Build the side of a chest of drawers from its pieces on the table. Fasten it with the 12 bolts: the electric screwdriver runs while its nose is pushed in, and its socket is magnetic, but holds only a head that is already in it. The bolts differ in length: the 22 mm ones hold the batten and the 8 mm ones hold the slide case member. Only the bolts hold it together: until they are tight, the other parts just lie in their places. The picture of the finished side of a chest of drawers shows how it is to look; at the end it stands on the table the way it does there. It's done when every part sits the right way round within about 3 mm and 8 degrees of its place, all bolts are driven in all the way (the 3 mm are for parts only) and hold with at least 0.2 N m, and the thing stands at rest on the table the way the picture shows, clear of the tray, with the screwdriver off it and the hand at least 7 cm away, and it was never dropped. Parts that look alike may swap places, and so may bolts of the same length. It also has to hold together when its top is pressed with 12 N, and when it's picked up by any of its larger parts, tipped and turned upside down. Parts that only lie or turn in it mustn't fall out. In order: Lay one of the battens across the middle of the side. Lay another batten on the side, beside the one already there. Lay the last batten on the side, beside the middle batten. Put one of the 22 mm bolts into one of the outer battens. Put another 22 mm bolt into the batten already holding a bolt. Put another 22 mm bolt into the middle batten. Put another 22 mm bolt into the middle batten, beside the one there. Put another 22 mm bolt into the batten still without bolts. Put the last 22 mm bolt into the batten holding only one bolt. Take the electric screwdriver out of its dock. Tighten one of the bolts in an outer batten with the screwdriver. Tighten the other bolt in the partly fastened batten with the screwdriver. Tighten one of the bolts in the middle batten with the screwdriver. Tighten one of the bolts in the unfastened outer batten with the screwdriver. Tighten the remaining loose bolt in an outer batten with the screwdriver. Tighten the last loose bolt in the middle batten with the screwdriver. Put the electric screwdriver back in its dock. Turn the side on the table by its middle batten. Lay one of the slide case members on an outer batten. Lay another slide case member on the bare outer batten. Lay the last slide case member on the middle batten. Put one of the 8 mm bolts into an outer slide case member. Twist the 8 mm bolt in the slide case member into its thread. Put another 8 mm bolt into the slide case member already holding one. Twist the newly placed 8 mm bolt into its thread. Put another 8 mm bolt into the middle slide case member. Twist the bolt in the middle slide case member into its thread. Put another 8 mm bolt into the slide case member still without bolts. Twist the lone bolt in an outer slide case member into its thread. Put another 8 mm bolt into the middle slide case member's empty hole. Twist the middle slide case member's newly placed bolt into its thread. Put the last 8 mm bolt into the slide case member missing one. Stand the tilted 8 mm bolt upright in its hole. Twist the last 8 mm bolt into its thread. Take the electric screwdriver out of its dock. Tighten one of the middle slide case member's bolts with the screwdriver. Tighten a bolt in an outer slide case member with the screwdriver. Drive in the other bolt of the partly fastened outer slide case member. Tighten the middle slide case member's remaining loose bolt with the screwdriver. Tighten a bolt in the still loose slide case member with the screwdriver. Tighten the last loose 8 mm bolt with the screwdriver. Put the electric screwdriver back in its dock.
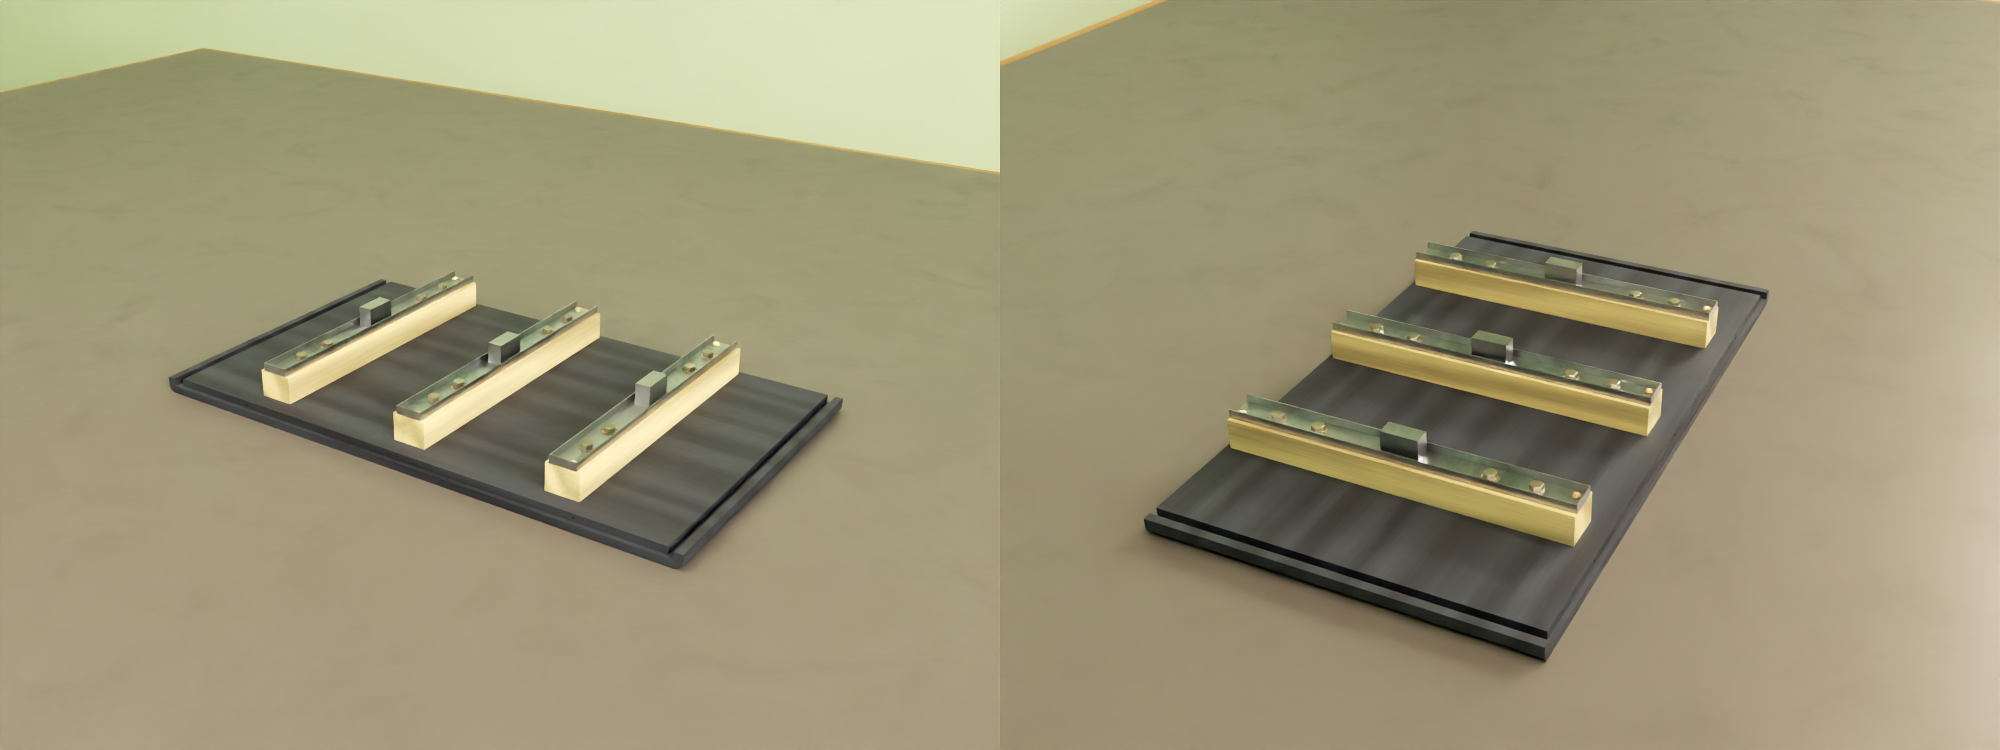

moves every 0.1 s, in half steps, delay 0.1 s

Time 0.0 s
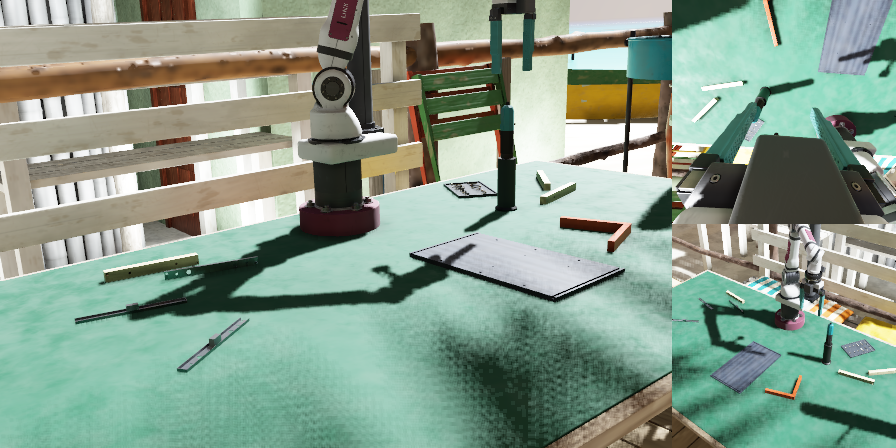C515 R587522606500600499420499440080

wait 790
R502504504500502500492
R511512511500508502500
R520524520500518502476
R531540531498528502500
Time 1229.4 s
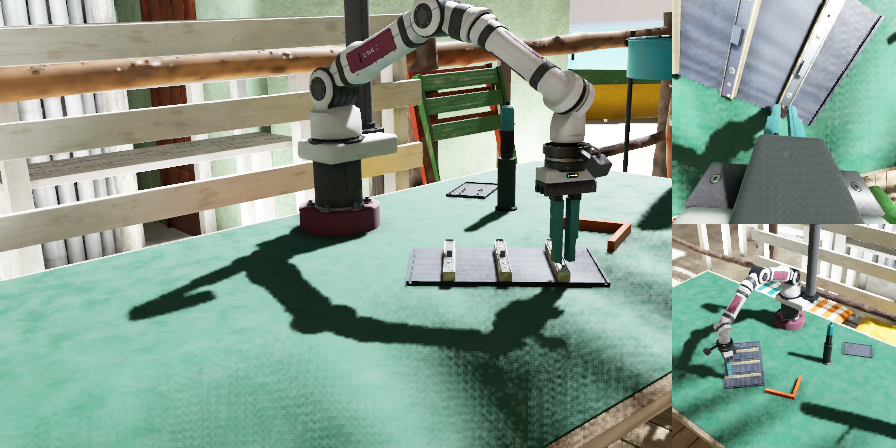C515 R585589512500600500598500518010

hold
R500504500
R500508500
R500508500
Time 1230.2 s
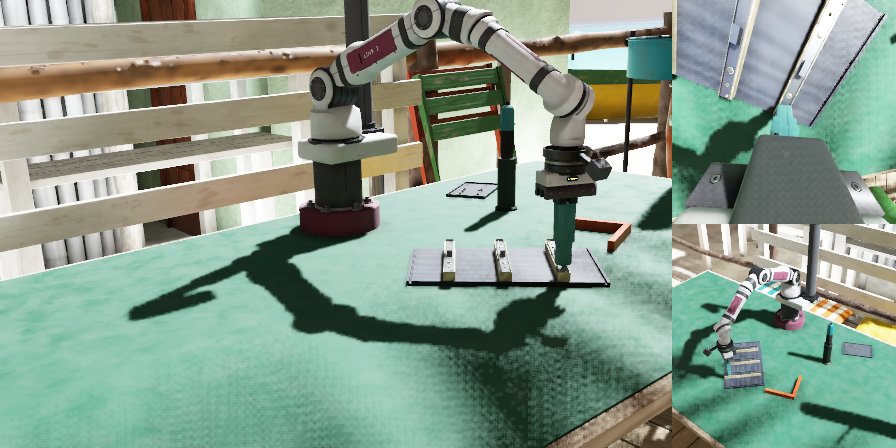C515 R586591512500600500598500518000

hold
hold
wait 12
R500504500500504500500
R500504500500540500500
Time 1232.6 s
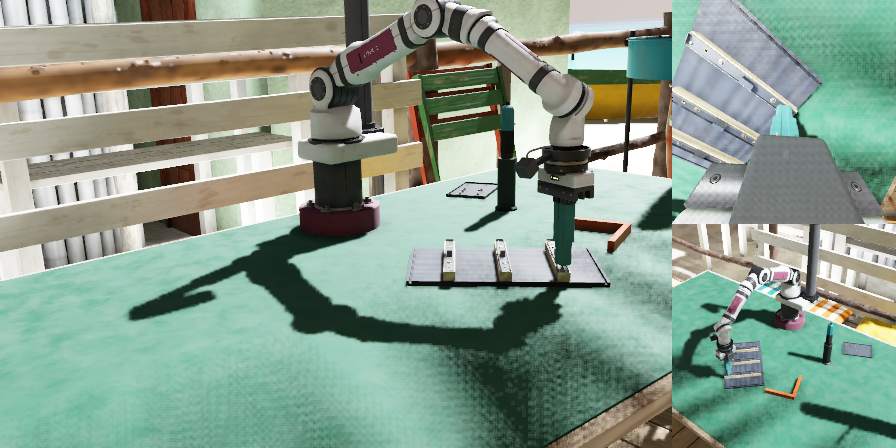C515 R585591512501600500542499409000

R500504500502608500500
R500502500502610500500
R500502502502610500500
R500502502502608500500
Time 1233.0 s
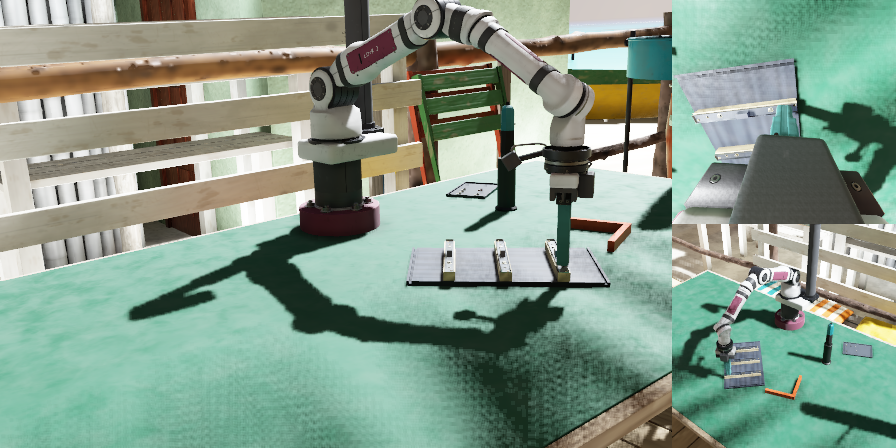C515 R585591512500600500454500411000

R500502500502608500500
R500502500502610500500
R500502500500610500500
R500502502500608500500
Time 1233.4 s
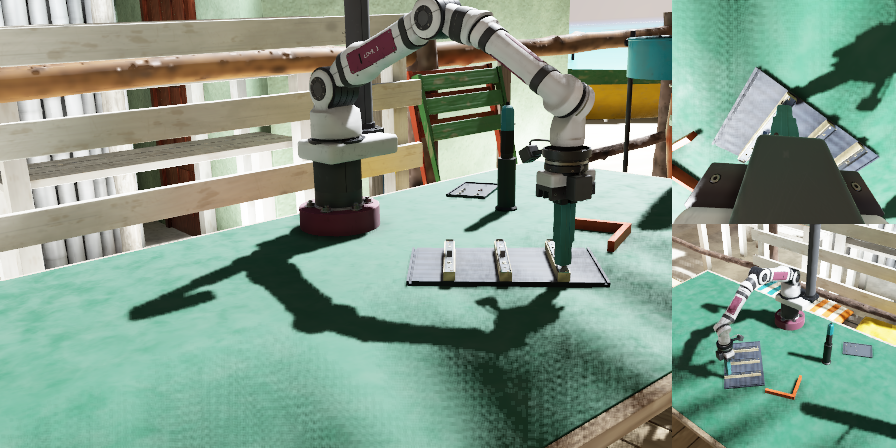C515 R586591512500600500407500462000

R500502502502608500500
R500502500502610498500
R500504500502610498500
R500504500502608500500
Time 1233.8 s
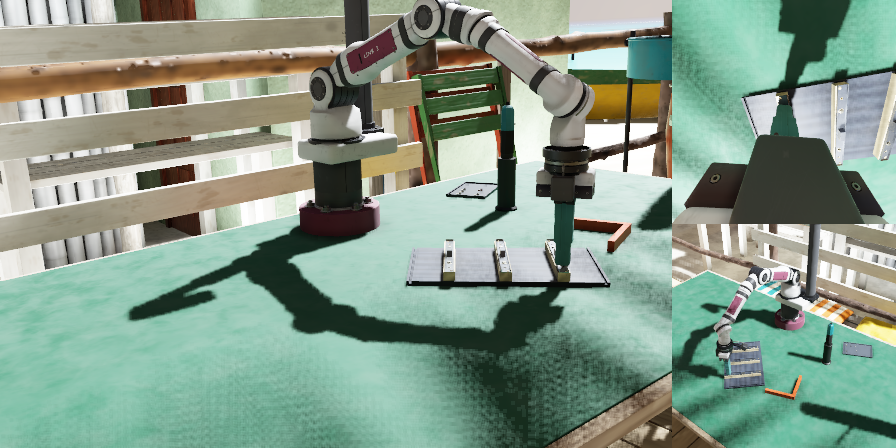C515 R586591512500600500414500550000

R500504500502608500500
R502502500500608500500
R502502500500610500500
R500502500500610500500
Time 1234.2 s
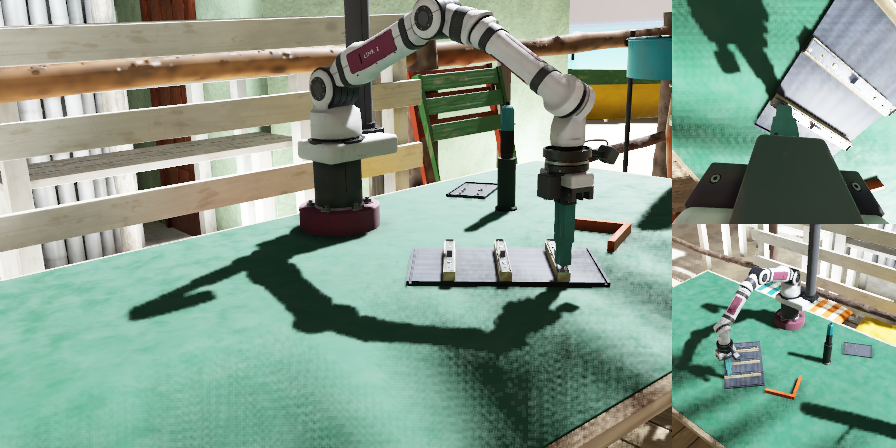C515 R586591512500600500467500594000

R500502498502610498500
R500502500502608498500
R500502500500604500500
R500502500500568500500
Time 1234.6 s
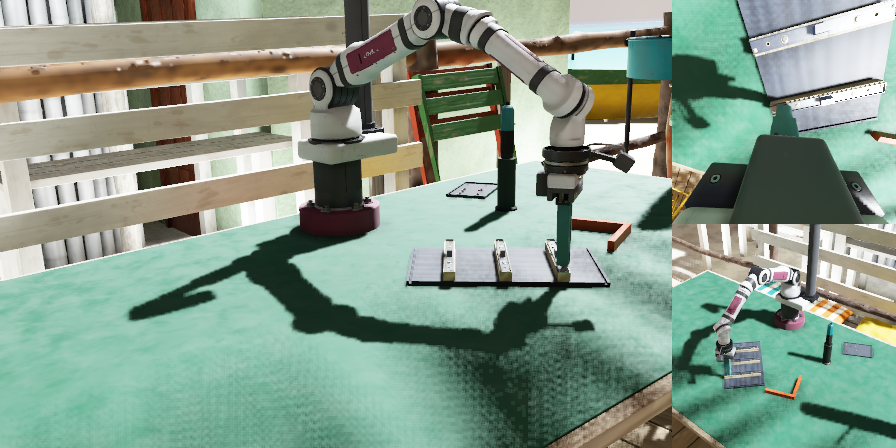C515 R586591512500600500554499584000

R500502500500526500500
hold
hold
hold
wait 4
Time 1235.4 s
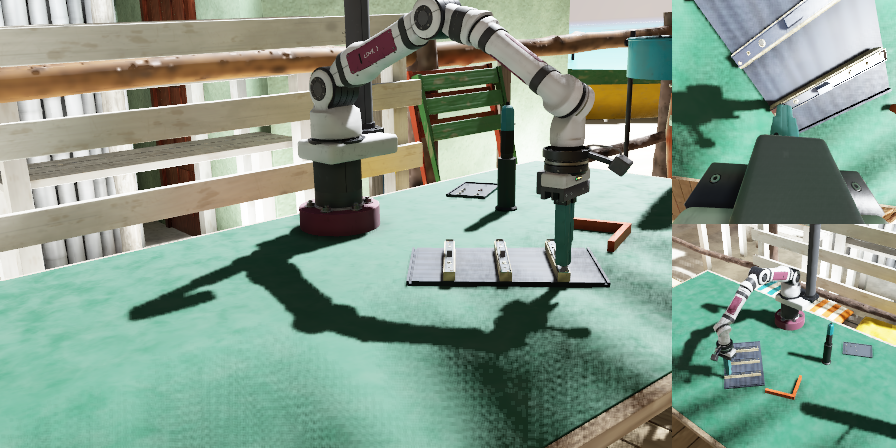C515 R586591512500600500571500571000

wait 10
R500500500
R500498500
R500496500
R500496502500490500500
R500496502500452500500
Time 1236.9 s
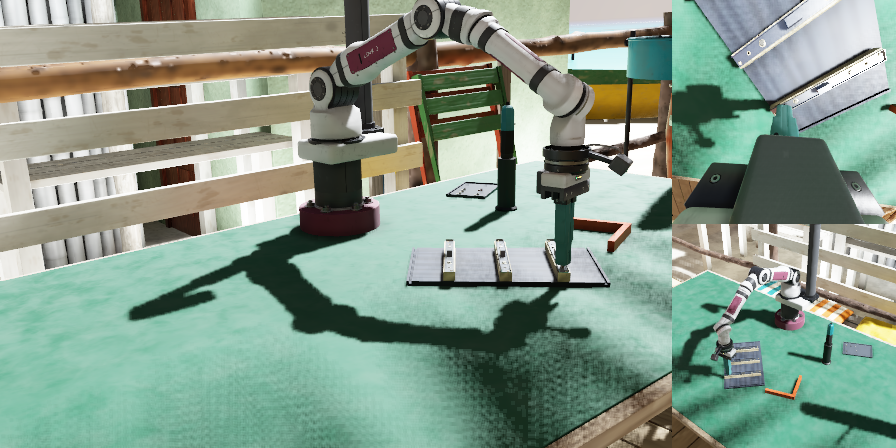C515 R586590512500600500570500571000

R500498500500412500500
R500500498498394500500
R498500500498392500500
R500500500500392500500
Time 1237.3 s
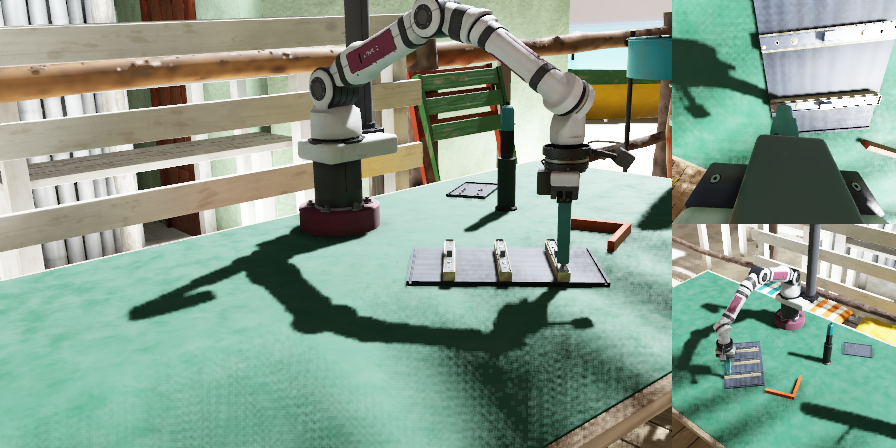C515 R586590512500600500533500594000

R500500500500392500500
R500500500498392500500
R500500500498392500500
R500500500500392502500
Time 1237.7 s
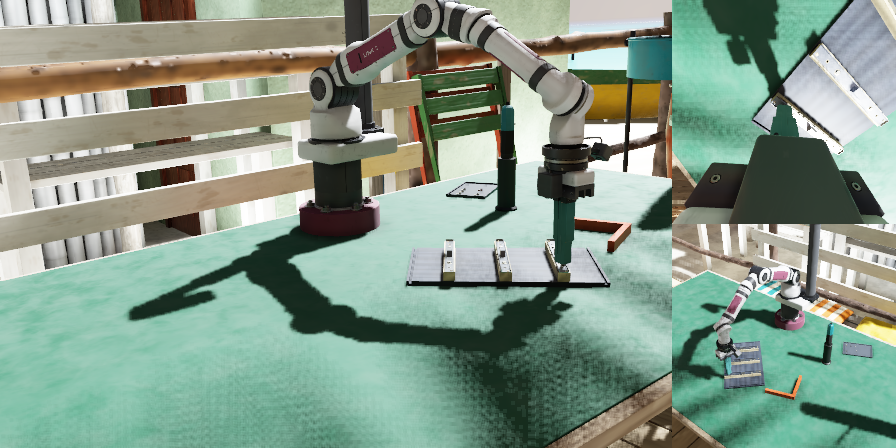C515 R586590512500600500447501585000

R500498500500392502500
R500498502500392500500
R500500502498392500500
R500500500498392500500
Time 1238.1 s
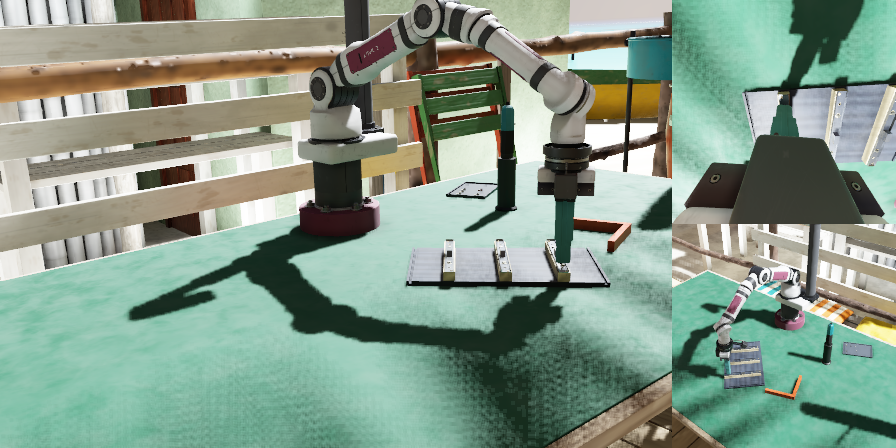C515 R586590512500600500405500530000

R500500500500392500500
R500500500500392500500
R500500498498392500500
R500500498498392500500
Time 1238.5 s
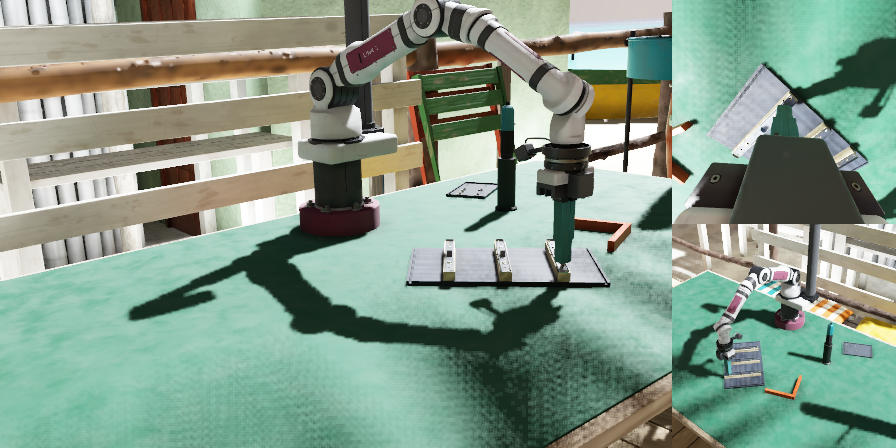C515 R586590513500600500417500444000

R500500500498402502500
R500504500500442500500
R500506500500480500500
R500506500
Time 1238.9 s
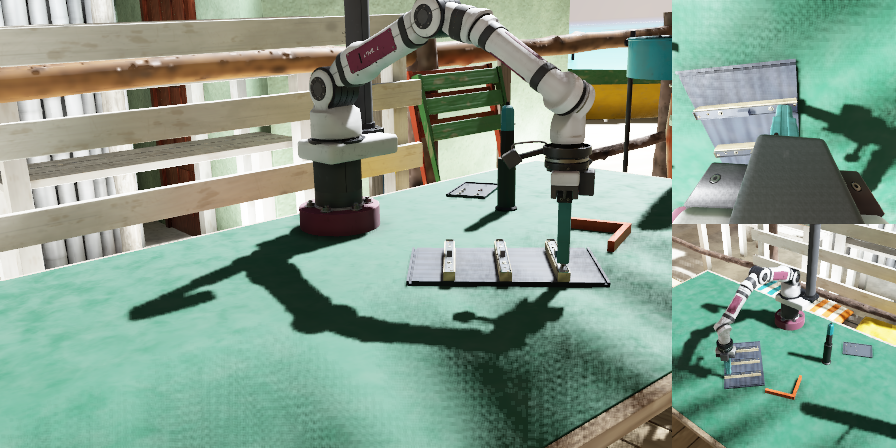C515 R586590512500600500468500405000

R500504500
hold
R500502500500510500500
R500502500500550500500
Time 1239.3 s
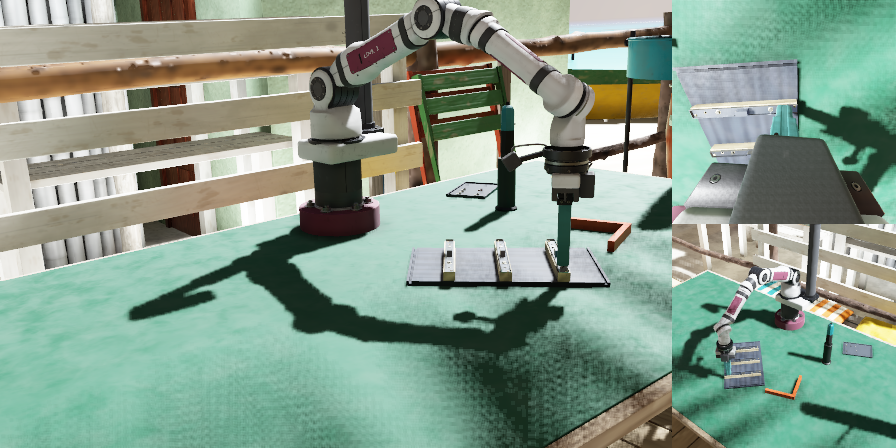C515 R586591512500600500470500405000

R500502500500588500500
R500502500502606500500
R500502500502610500500
R500502500502610500500
